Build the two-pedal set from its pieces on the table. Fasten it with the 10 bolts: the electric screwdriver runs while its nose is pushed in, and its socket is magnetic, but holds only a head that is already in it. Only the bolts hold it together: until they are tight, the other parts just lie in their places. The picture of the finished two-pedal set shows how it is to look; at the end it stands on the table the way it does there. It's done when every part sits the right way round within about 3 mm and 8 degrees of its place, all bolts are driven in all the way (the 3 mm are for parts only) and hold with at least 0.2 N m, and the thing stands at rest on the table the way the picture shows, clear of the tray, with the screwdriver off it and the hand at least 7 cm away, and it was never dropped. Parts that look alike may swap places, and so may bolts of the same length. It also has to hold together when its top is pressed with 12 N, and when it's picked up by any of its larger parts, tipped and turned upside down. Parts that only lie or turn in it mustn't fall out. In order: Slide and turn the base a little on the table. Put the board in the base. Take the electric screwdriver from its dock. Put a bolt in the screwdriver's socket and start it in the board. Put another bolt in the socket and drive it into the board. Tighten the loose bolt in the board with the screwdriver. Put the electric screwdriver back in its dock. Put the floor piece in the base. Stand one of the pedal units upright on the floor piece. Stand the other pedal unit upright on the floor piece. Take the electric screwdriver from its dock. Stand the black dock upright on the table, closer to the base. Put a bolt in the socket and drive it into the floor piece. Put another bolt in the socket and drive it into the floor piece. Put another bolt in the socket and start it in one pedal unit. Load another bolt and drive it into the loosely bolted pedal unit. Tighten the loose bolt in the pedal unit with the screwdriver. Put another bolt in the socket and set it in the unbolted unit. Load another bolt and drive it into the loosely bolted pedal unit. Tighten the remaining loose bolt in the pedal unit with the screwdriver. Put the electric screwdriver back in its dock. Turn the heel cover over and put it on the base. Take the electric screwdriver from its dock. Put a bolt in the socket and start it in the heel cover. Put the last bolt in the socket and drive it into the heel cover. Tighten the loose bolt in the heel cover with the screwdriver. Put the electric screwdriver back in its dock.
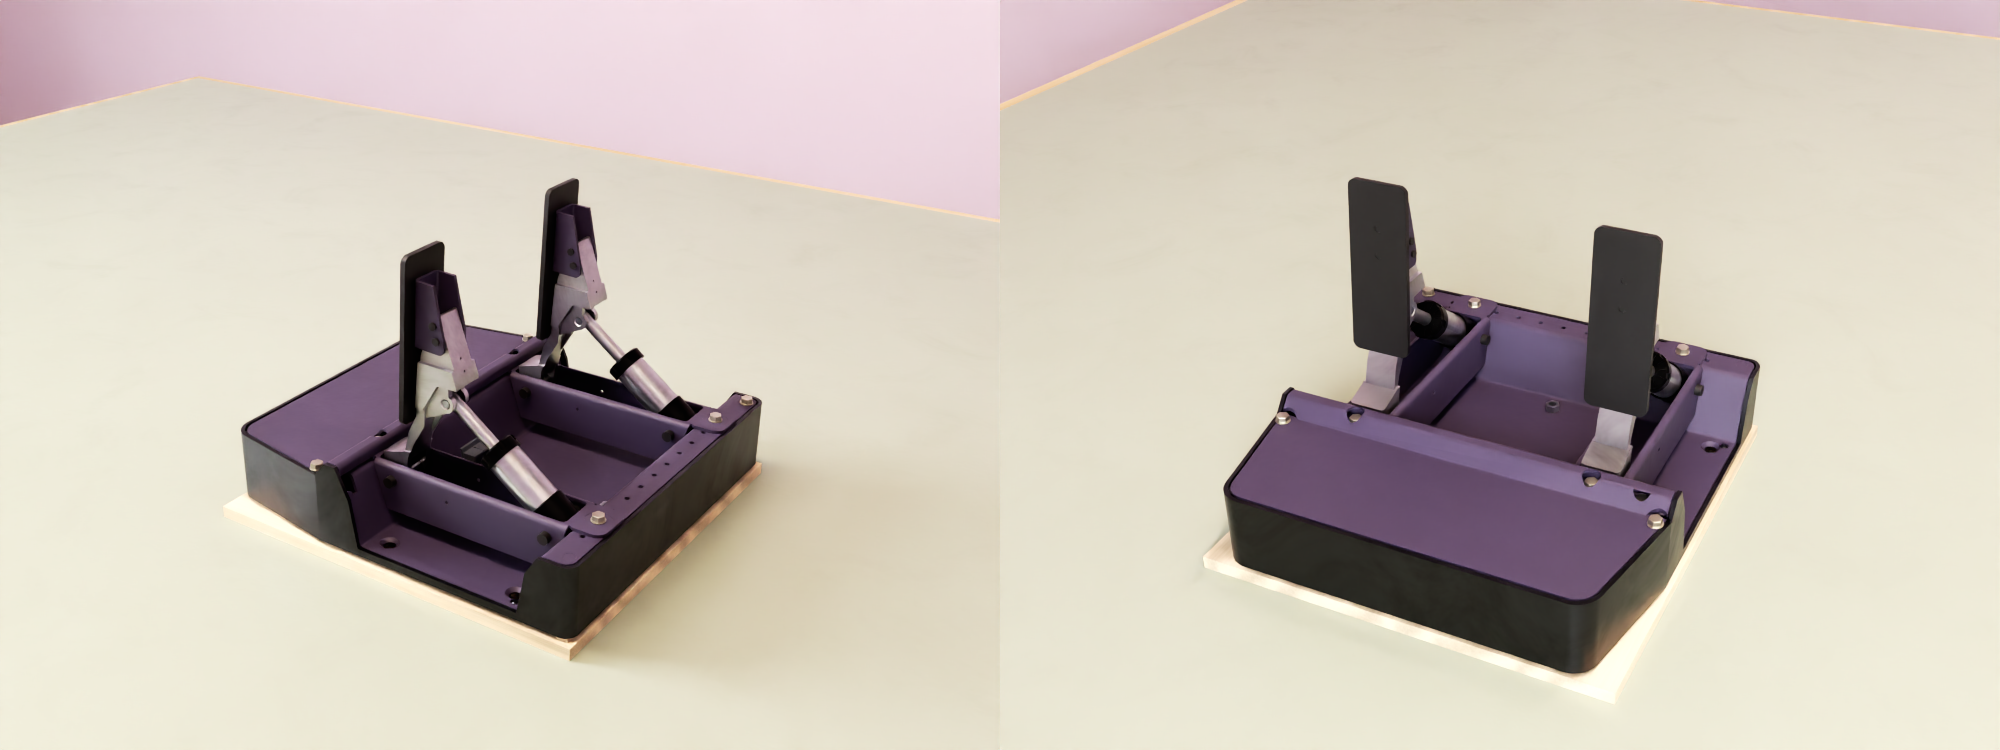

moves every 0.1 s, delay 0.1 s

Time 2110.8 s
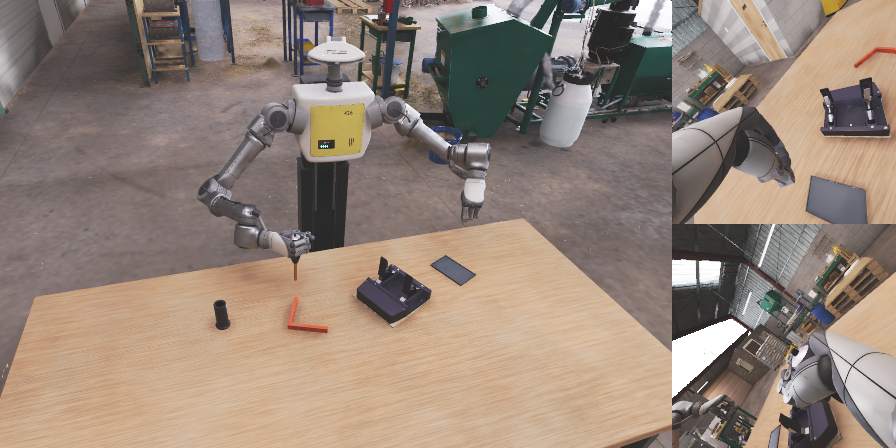C536 R488715533594497535535497406000t522561617i521538577m506537576r490533570e388729615 L619717566501600501517499599000t519455622i520444623m507452570r489454563e641714662

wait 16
Ri502511483
hold
hold
hold
hold
hold
hold
hold
hold
Ri501511483
hold
hold
hold
hold
hold
hold
hold
hold
hold
hold
R498498500
R493498497499502501500
R485497492499505501500
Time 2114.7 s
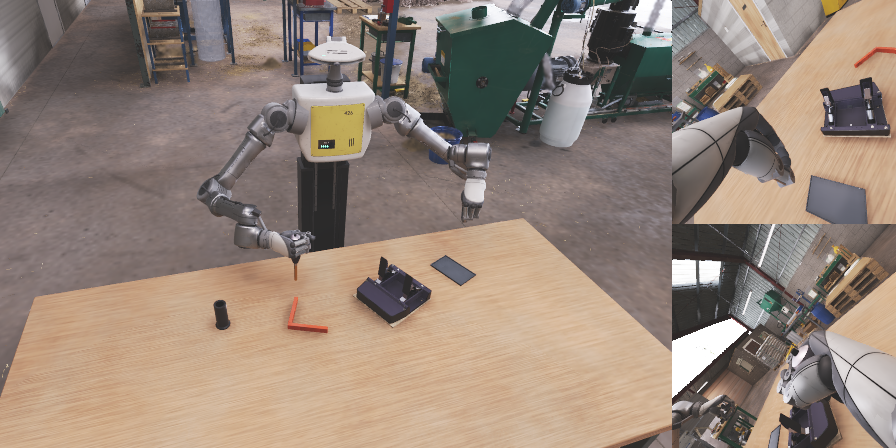C536 R488715533594497535535497406000t522561617i521538577m506537576r490533570e388729615 L619717566501600501517499599000t519455622i520444623m507452570r489454563e641714662

R475495485499507501500
R467493479499510501500
R461493474499512500500
R457492472499514500500
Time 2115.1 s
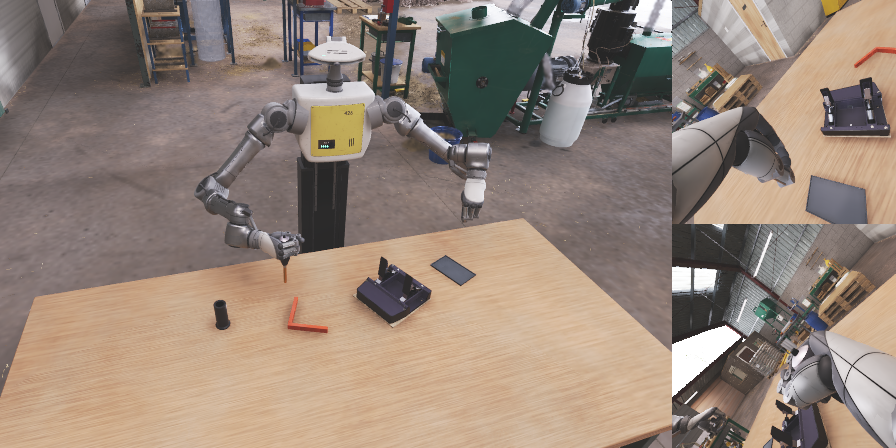C536 R479714527597498526526496403000t522561617i521538577m506537576r490533570e385728617 L619717566501600501517499599000t519455622i520444623m507452570r489454563e641714662

R455492471499514500500e488490503
R456490471499514500500
R457490471500514501500
R458490472500514500500
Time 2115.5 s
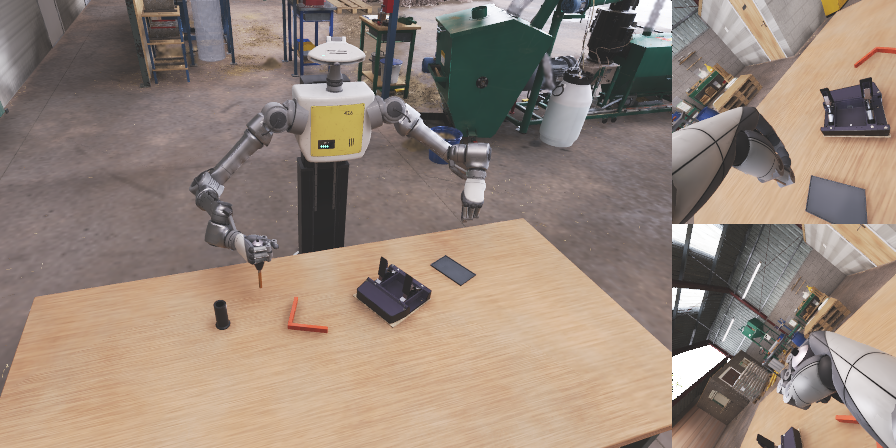C536 R458711512600497504504495400000t522561617i521538577m506537576r490533570e379723619 L619717566501600501517499599000t519455622i520444623m507452570r489454563e641714662

R457490472500515500500m500510487
R458493473500514500500
R462497475500513500500
R469502479500510500500e500496495
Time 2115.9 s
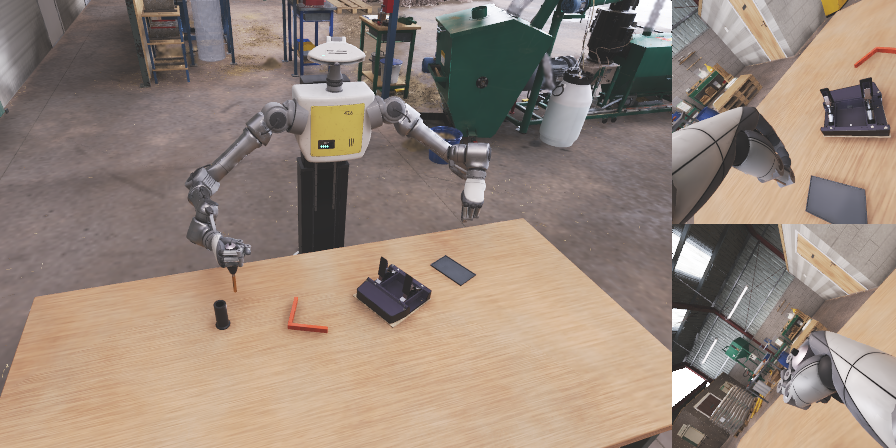C536 R442708502599497487487495401000t522561617i521538577m506537576r490533570e377721619 L619717566501600501517499599000t519455622i520444623m507452570r489454563e641714662

R479507485501507500500
R488509491501505500500
R496508497
R500505500
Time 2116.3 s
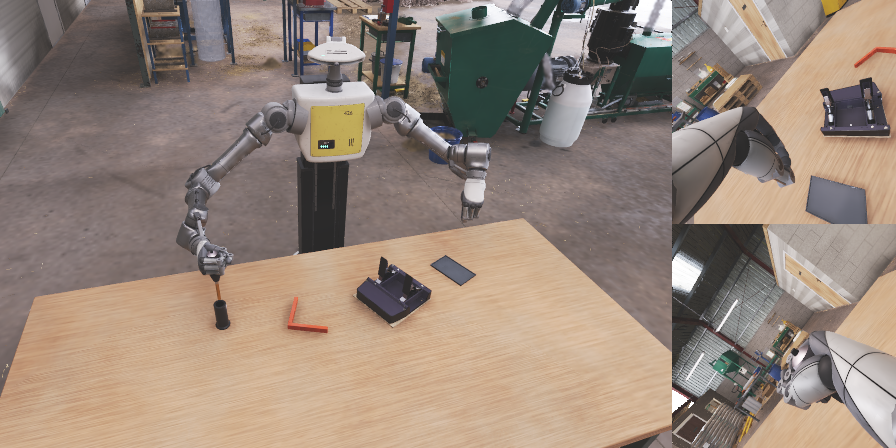C536 R431711494597496476476496403000t522561617i521538577m506537576r490533570e378721618 L619717565501600501517499599000t519455622i520444623m507452570r489454563e641714662

hold
hold
hold
hold
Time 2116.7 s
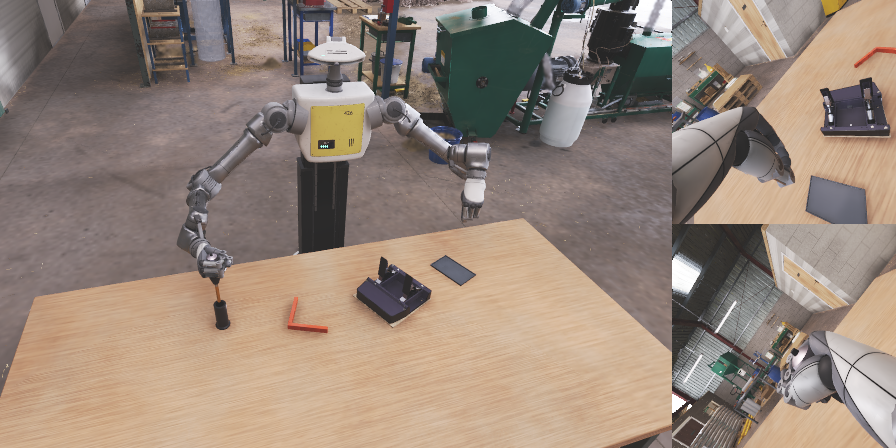C536 R431713494597496475475496403000t522561617i521538577m506537576r490533570e379722618 L619717566501600501517499599000t519455622i520444623m507452570r489454563e641714662

hold
hold
hold
hold
hold
hold
hold
hold
Rm501509486
hold
hold
hold
hold
hold
hold
hold
Rm500509486
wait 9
R500500502
R500503502
R501508502500500501500
R501514501
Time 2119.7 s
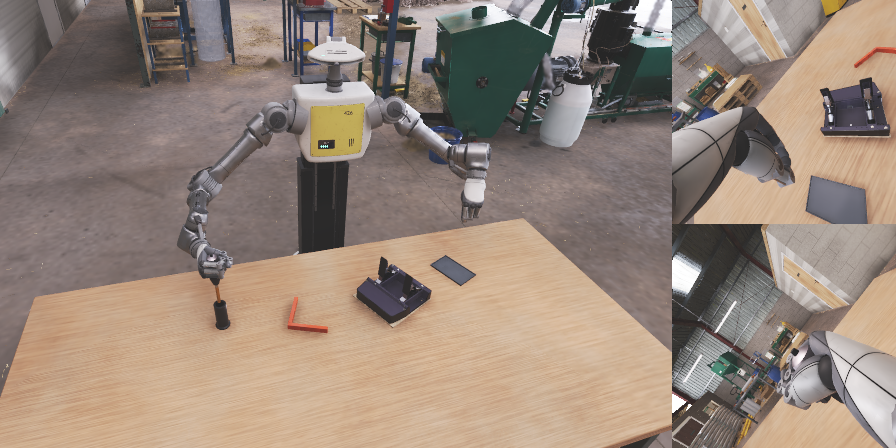C536 R431715494597496475475496403000t522561617i521538577m506537576r490533570e380724619 L619717566501600501517499599000t519455622i520444623m507452570r489454563e641714662

R500520501m500509487
R500525501
R500526502
R501524502
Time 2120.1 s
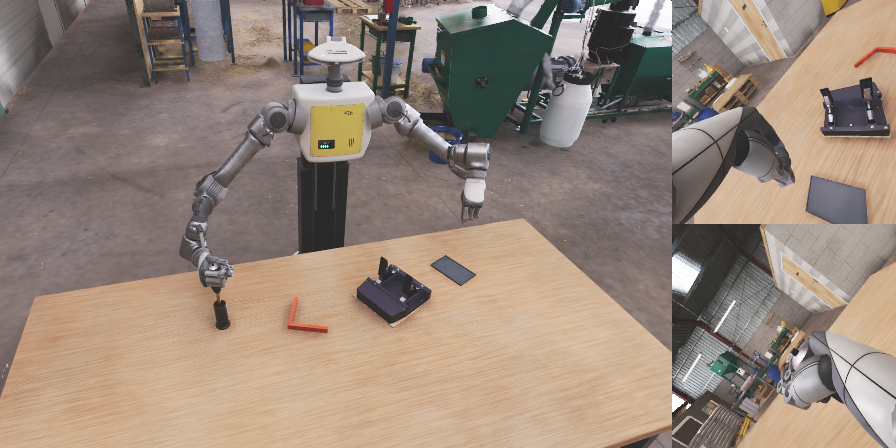C536 R431724494597496475475496403000t522561617i521538577m506537576r490533570e384728619 L619717566501600501517499599000t519455622i520444623m507452570r489454563e641714662

R501523501
R501522501
R501517501
R501510501
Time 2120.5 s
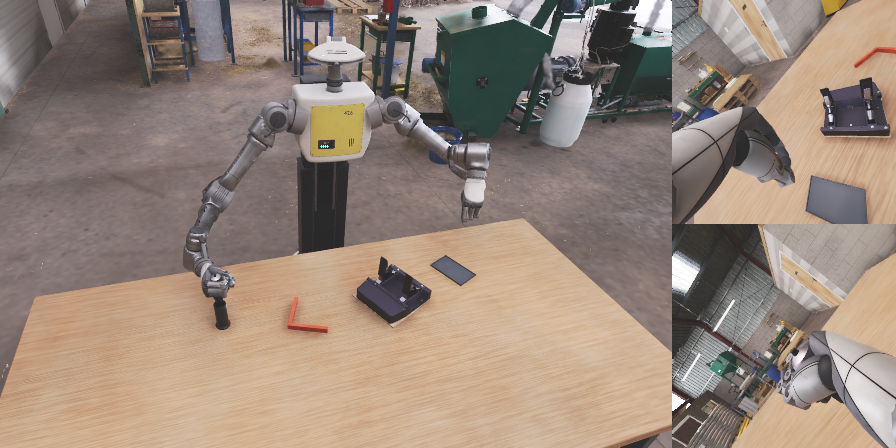C536 R431734494597496475475496403000t522561617i521538577m506537576r490533570e390734619 L619717566501600501517499599000t519455622i520444623m507452570r489454563e641714662

hold
R500500502
hold
hold
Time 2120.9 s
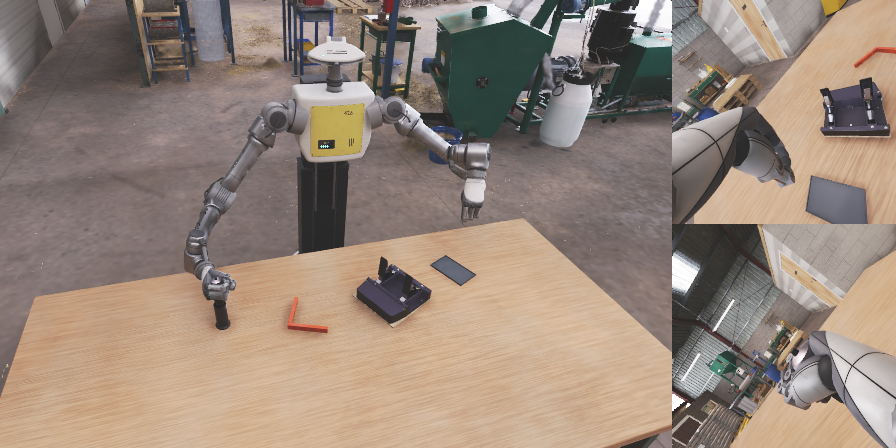C536 R431736494597496475475496403000t522561617i521538577m506537576r490533570e392735619 L619717566501600501517499599000t519455622i520444623m507452570r489454563e641714662

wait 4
R500499501
R500500501
R500501501
R501502502
